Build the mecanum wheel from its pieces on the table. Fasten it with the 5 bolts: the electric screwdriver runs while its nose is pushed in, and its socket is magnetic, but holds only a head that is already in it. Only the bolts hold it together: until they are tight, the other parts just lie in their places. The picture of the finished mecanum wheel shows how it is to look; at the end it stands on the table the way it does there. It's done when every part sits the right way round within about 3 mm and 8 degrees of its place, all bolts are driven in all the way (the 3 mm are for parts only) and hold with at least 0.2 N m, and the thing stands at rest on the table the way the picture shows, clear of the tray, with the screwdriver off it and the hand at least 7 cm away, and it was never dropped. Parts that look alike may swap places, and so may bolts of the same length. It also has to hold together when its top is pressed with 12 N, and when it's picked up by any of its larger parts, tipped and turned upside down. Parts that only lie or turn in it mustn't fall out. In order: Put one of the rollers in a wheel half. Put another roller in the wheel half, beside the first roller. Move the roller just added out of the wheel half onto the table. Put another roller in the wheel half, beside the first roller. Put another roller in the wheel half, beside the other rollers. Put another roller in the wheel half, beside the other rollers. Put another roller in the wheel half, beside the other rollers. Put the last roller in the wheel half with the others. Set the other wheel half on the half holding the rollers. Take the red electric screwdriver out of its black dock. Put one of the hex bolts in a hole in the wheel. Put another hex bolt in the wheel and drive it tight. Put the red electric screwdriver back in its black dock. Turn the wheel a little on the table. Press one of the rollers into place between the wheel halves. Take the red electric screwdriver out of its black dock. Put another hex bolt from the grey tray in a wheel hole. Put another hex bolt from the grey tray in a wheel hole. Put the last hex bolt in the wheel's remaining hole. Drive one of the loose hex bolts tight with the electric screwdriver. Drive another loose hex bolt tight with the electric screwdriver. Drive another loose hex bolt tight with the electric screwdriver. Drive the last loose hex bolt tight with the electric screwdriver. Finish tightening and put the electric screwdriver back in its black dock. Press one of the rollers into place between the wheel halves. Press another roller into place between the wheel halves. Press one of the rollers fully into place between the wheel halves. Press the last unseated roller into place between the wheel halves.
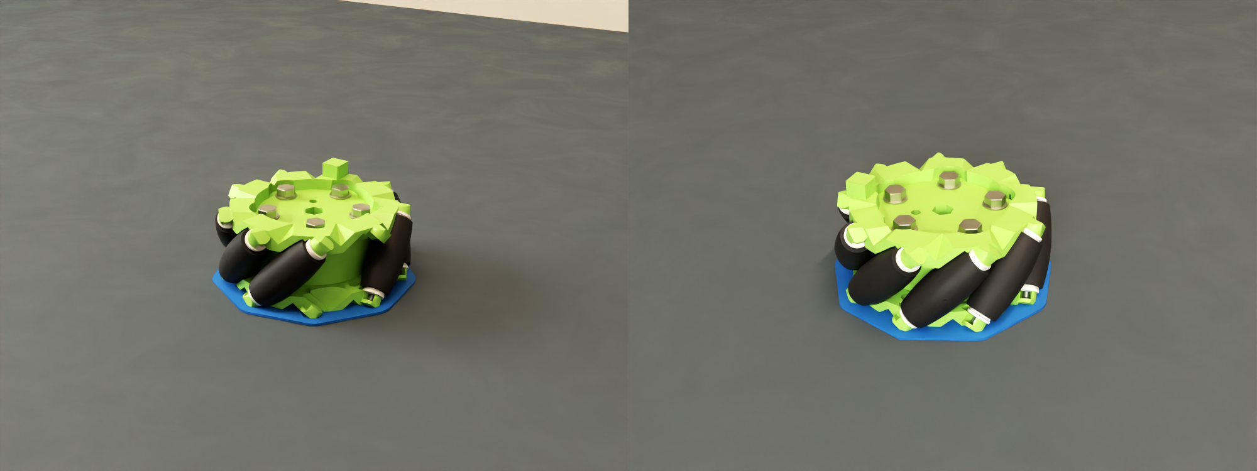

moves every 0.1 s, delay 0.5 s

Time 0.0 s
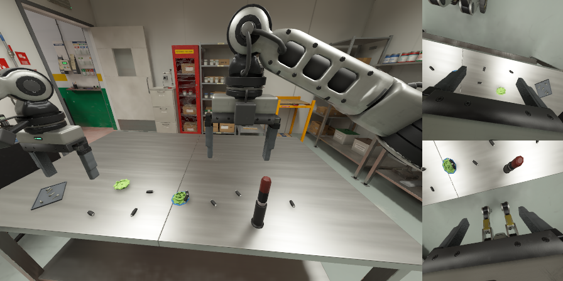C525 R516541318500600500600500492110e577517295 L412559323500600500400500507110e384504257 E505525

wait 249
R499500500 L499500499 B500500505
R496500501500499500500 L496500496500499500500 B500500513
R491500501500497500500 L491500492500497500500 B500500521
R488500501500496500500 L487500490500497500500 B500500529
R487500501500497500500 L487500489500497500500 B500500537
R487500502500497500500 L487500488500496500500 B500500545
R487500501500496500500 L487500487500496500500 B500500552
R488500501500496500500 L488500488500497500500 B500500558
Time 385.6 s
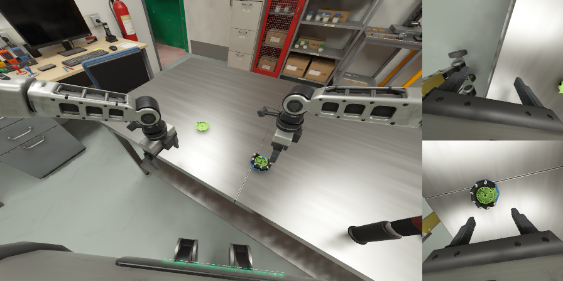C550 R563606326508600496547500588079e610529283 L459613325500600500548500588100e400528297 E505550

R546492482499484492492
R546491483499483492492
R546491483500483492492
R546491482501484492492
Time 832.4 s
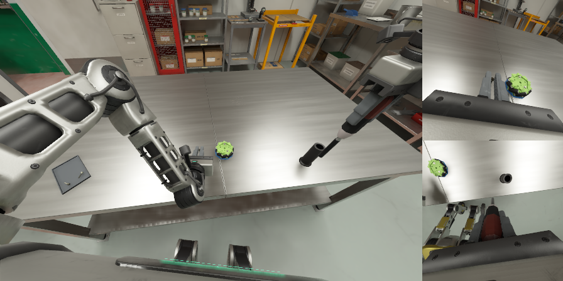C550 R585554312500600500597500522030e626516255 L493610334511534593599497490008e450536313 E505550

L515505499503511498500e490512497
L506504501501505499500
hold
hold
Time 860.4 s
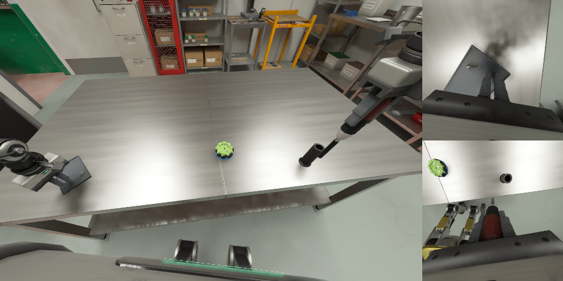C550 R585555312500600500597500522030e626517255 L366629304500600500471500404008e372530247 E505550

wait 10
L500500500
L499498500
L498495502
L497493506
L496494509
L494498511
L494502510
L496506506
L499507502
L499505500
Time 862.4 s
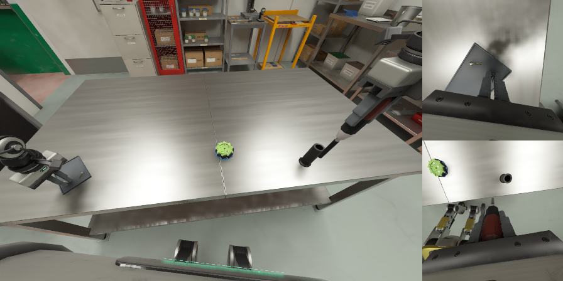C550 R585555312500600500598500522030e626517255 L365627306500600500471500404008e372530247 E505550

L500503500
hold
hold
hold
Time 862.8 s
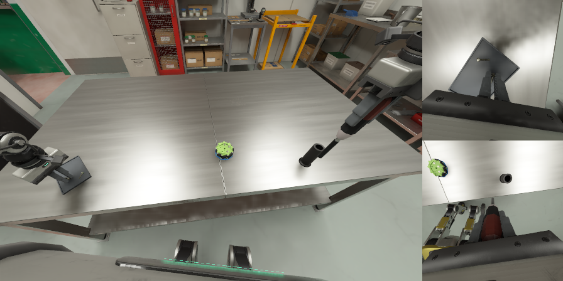C550 R585555312500600500597500522030e626517255 L363628309500600500471500404008e373532250 E505550

hold
hold
hold
hold
L500501500500500500515
L500501500500500500508
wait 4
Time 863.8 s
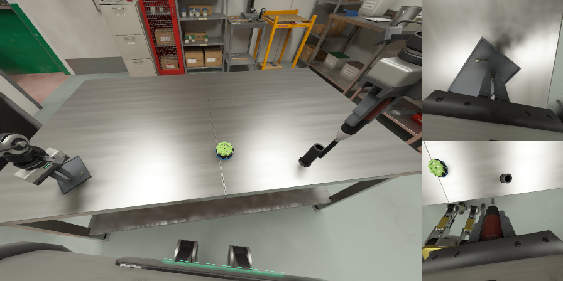C550 R585555312500600500597500522030e626517255 L363629309500600500471500404008e373532251 E505550

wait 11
L500498500
L499495500
L497489501
L496485502500500500504
L494484502
L493485502
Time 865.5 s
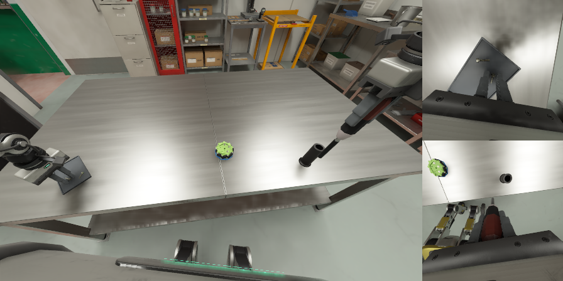C550 R585555312500600500597500522030e626517255 L363629309500600500471500404016e373533251 E505550

L494488502
L495493502
L497497501
L499499501500500500503
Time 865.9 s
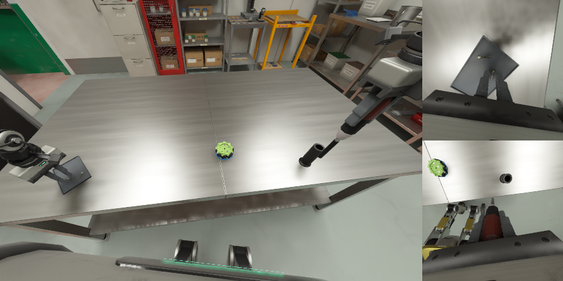C550 R585555312500600500598500522030e626517255 L362625310500600500471500404020e373531249 E505550

hold
L500500500500500500495
hold
hold
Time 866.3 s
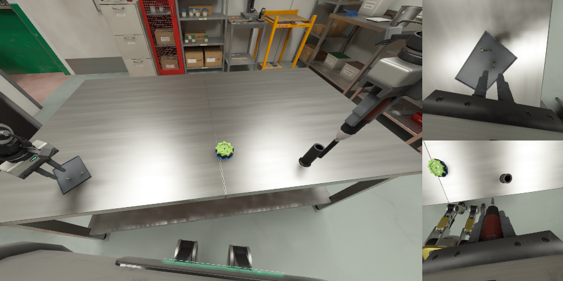C550 R585555312500600500597500522030e626517255 L360620310500600500471500404020e373530248 E505550

hold
hold
hold
hold
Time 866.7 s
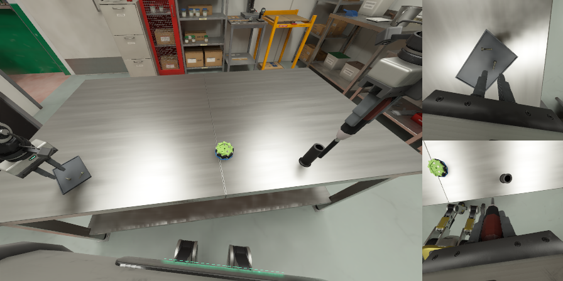C550 R585555312500600500597500522030e626517255 L360620311500600500471500404018e373530248 E505550

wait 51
L501502499
L504504498
L507508497500499500503
L511513496
L513516496500499500495
L511516497
L508513498
L504509499
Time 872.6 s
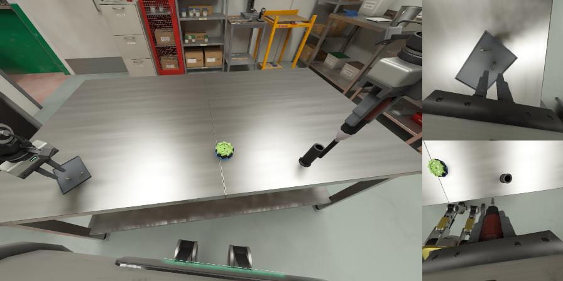C550 R585555312500600500597500522030e626517255 L360621310500600500471500404018e373530248 E505550

L501506499
L499503500
L499502500
hold
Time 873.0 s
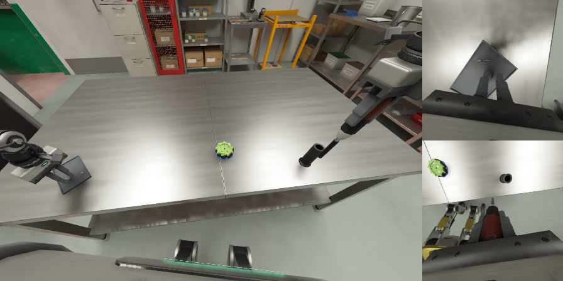C550 R585555312500600500597500522030e626517255 L365627309500600500472500404017e373531249 E505550

hold
hold
hold
hold
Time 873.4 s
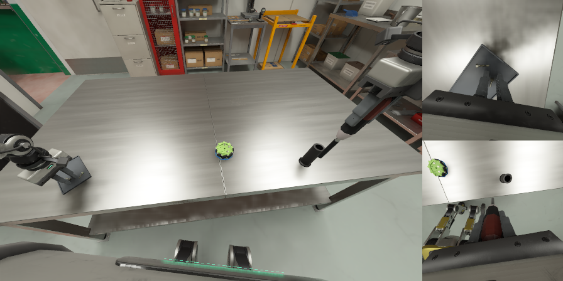C550 R585555312500600500597500522030e626517255 L366629309500600500473500404017e373532250 E505550

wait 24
L499502500500500500483
hold
hold
L500501499
hold
hold
hold
hold
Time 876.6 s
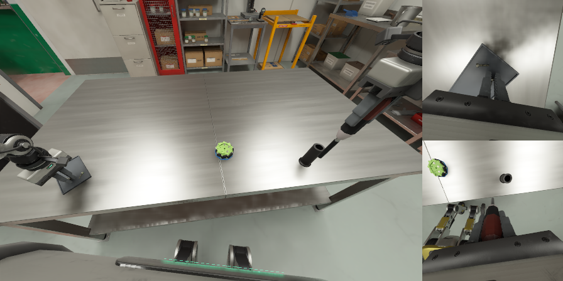C550 R585555312500600500597500522030e626517255 L366629309500600500473500404008e373532250 E505550

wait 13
L500499500
L500496500
L500489501
L501481501500499499500
L508478502500498497500
L518480504499496495500
L529485506498493491500
L540492509497491488500
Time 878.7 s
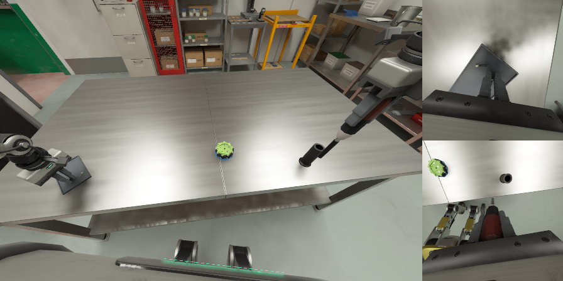C550 R585555312500600500597500522030e627517255 L366629308500600500472500404008e373532250 E505550

L548496511498490485500
L551497513498489484500
L552497513499488484500
L551496514499488484500
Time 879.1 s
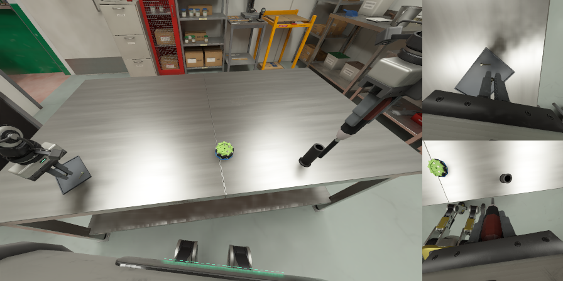C550 R585555312500600500598500522030e626517255 L370620309504600500476501403008e372529247 E505550

L550496514500488483500
L549497514501488483500
L550498515502488484500
L551497516502488484500
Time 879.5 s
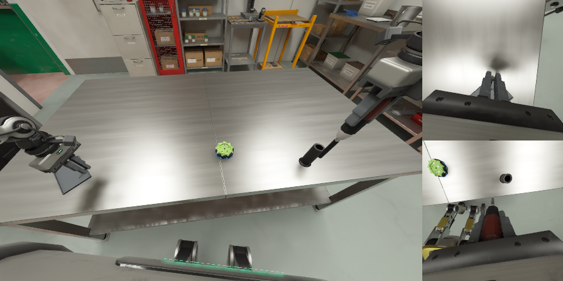C550 R585555312500600500597500522030e626517255 L389618314524597498490501400008e373531250 E505550

L551497516503488484500e503506511
L549497516504488484500
L548496516505488484500
L549497515505489484500
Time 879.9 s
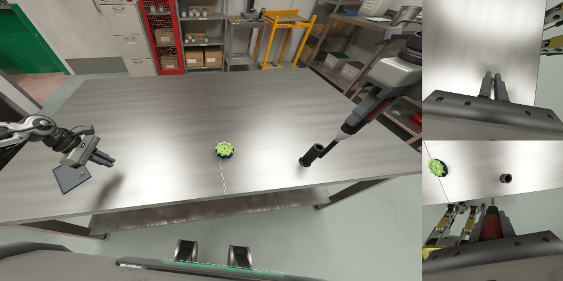C550 R585555312500600500597500522030e626517255 L411616320547588505509501400008e374534254 E505550

L548495515506489485500
L547495514507488486500
L548494514508488486500
L548495515508488485500
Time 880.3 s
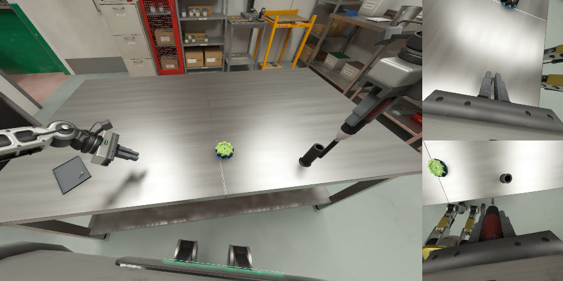C550 R585555312500600500598500522030e626517255 L432615327564575518526500404008e375537259 E505550

L548495516509488486500
L547495516509488487500
L546495516510488487500
L543495515510488488500
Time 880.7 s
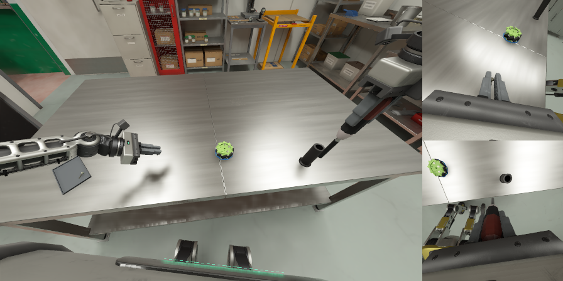C550 R585555312500600500598500522030e626517255 L456613334575554538545501411008e379546264 E505550

L536497513509490490500
L528500511508492492500
L518504507505494495500
L510506503502497498500
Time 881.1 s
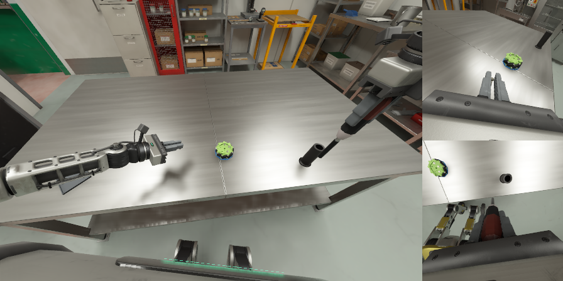C550 R585555312500600500597500522030e626517255 L474611341576536554558500418008e385561265 E505550

L504504501501499499500
hold
hold
hold
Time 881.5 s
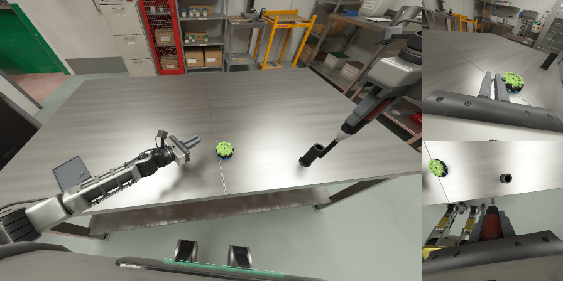C550 R585555312500600500597500522030e626517255 L489610346571516568569500428008e402585258 E505550

hold
hold
hold
hold
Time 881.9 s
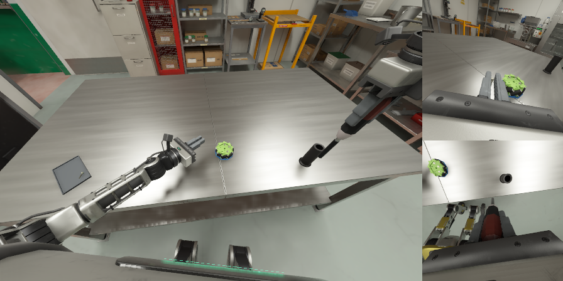C550 R585555312500600500597500522030e626517255 L492611347569513571571500430008e408590255 E505550

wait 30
L502500500
L506501499
L513501499
L520501499
L525501499
L527502498
L527502497
L524503497
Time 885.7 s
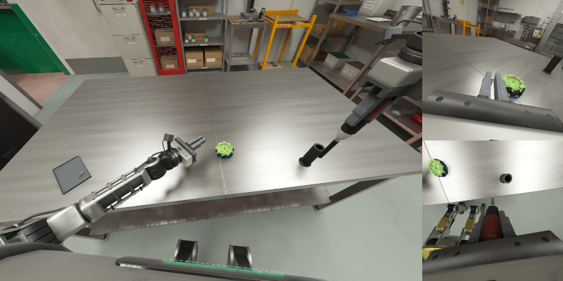C550 R585555312500600500598500522030e626517255 L493611347569513571571500430008e408590255 E505550

L519504498
L512506498
L506507498
L502505499
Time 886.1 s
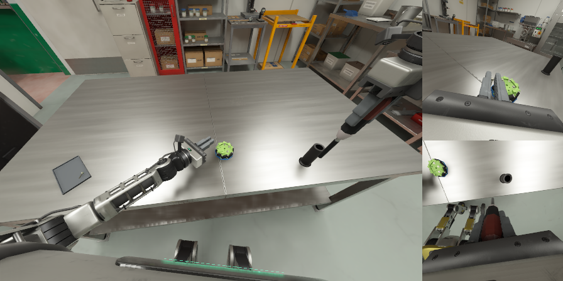C550 R585555312500600500598500522030e626517255 L503612347569513571571500430008e414593258 E505550

L501503500
hold
hold
hold
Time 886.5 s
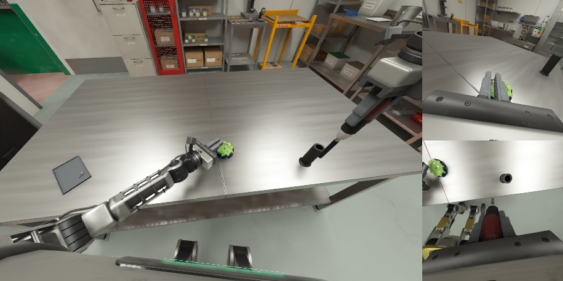C550 R585555312500600500597500522030e626517255 L511614346569513571571500430008e421596258 E505550

hold
hold
hold
hold
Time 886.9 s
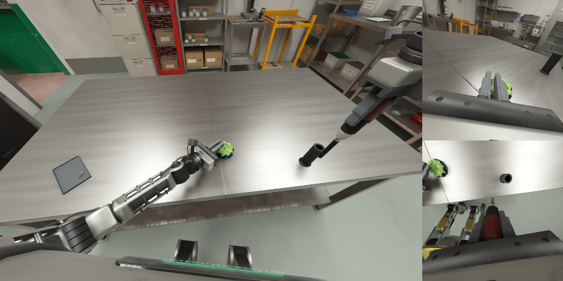C550 R585555312500600500598500522030e626517255 L512615346569513571571500430008e423597257 E505550

hold
L500500499
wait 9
L500501500
L500503500
L500503499
L500503499
hold
L500504500
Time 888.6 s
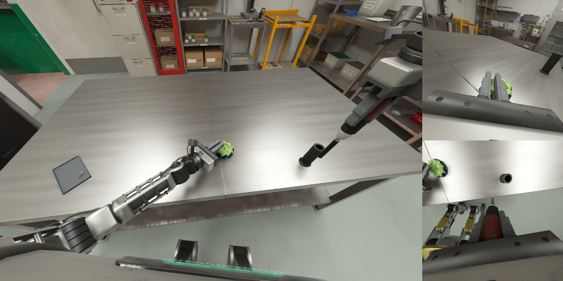C550 R585555312500600500597500522030e626517255 L512616345569513571571500430008e423597257 E505550

hold
hold
hold
hold
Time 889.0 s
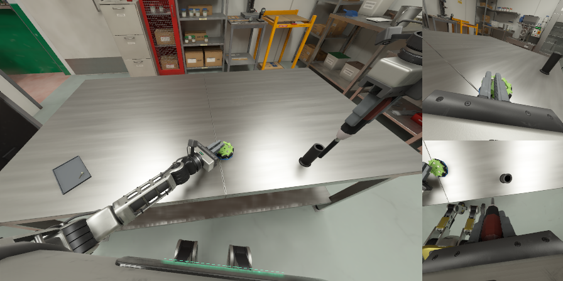C550 R585555312500600500597500522030e626517255 L512616346569512571571501430008e424597256 E505550

hold
hold
L500502500
L500501499
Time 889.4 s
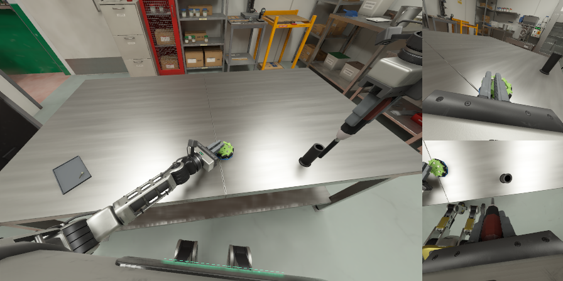C550 R585555312500600500597500522030e626517255 L512616346570512571571500430008e424597256 E505550

L500500499
hold
hold
hold
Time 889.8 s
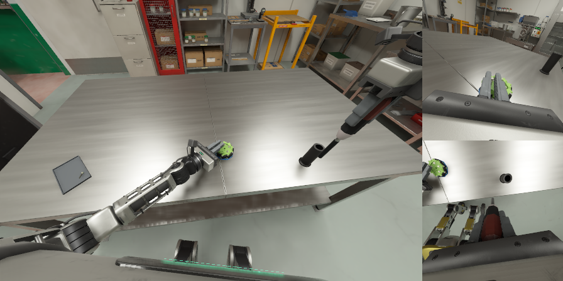C550 R585555312500600500598500522030e626517255 L512616346570512571571500430008e424597256 E505550

L500501500
L500502500
hold
hold
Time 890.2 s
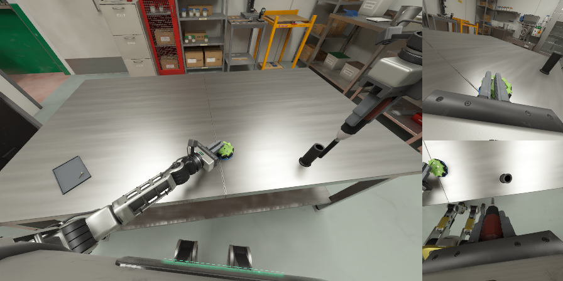C550 R585555312500600500598500522030e626517255 L512616345569513571571500430008e423597257 E505550

hold
hold
hold
hold
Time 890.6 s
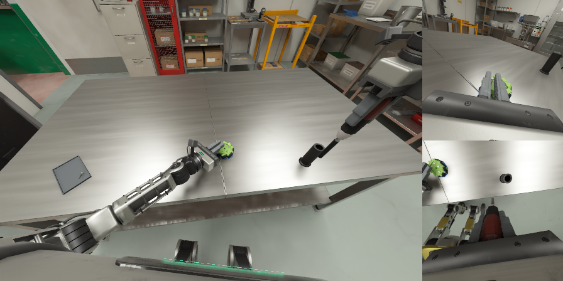C550 R585555312500600500597500522030e626517255 L512616345570513571571500430008e423597257 E505550

hold
hold
hold
L500501500
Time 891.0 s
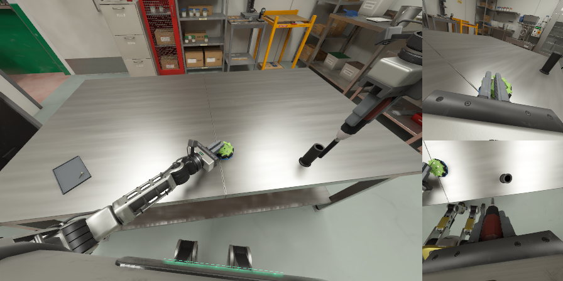C550 R585555312500600500597500522030e626517255 L512616345570513571571500430008e423597257 E505550

L500500500
L500499500
L501499500
L501499501
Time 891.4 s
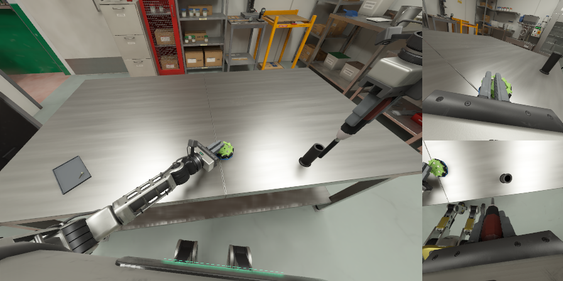C550 R585555312500600500597500522030e626517255 L512616345570513571571500430008e423597257 E505550

L500500501
L500502500
L500503500
hold
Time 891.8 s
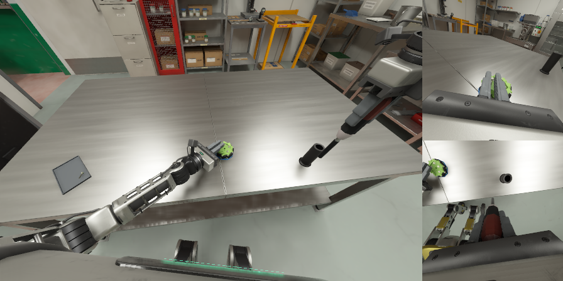C550 R585555312500600500597500522030e626517255 L512616345569513571571500430008e423597257 E505550

hold
hold
hold
hold
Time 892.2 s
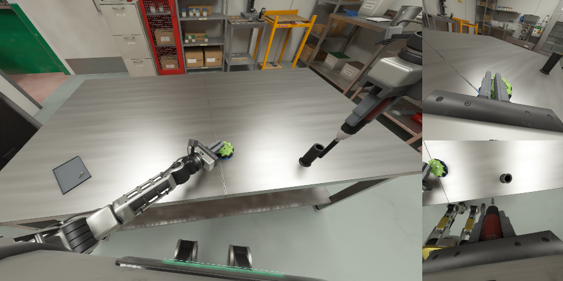C550 R585555312500600500598500522030e626517255 L512616346569513571571500430008e423597257 E505550

hold
hold
hold
L500501500
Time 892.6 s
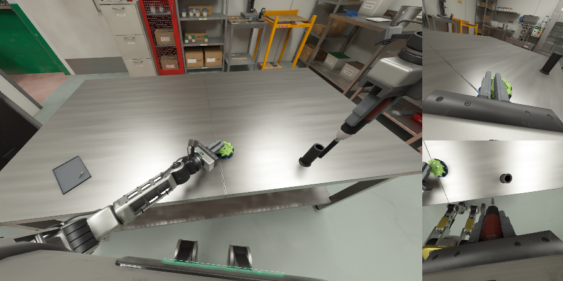C550 R585555312500600500597500522030e626517255 L512616346570512571571500430008e424597257 E505550

L500500500
L499500500
L498500499
hold
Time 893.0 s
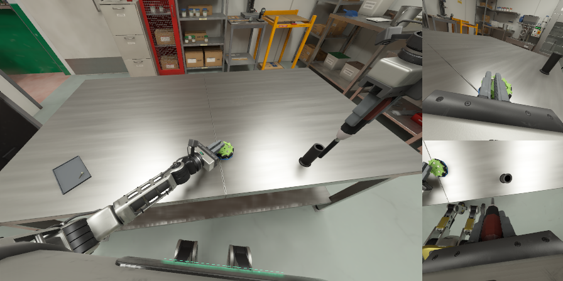C550 R585555312500600500597500522030e626517255 L512616346570512571571500430008e424597257 E505550

hold
L500501500
L499502500
hold
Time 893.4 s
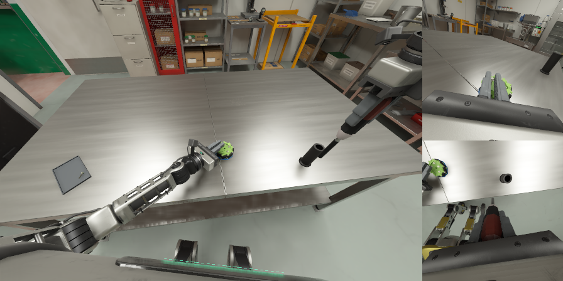C550 R585555312500600500598500522030e626517255 L512616345569513571571500430008e423597257 E505550

hold
hold
hold
hold
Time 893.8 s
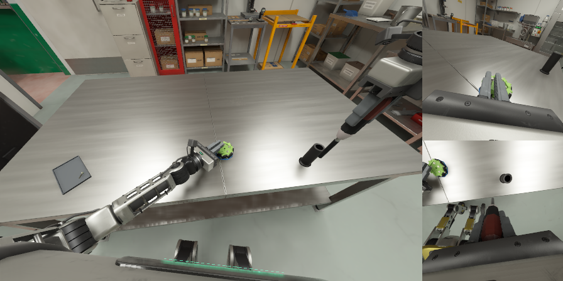C550 R585555312500600500598500522030e626517255 L512616345569513571571500430008e423597257 E505550

hold
hold
hold
L500501500
